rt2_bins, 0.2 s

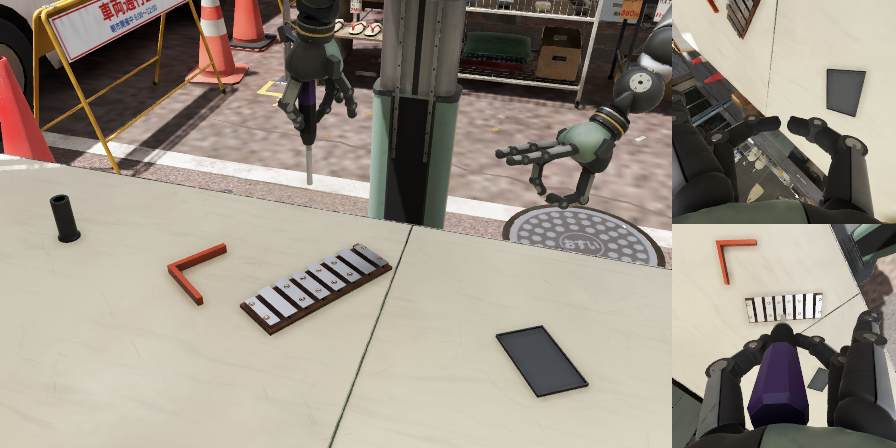R 571 -78 367, -11 -12 -99, -83 55 3, 20, tips 0 -21 144, 23 87 142, 0 17 144, -23 78 145. L 531 325 254, 49 -52 -70, -11 76 -64, 6, tips 0 13 129, 23 -103 129, 0 -11 130, -23 -100 132. Base. Camera 1506 237 808, -80 -23 -56, -28 96 1

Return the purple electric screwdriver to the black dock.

0 128 127 128 128 128 128 245 128 128 128 128 128 128 128 128 128 128 128 128 128 128 128 128 128 128 243 128 128 128 128 128 128 128 128 128 128 128 128 127 81 128
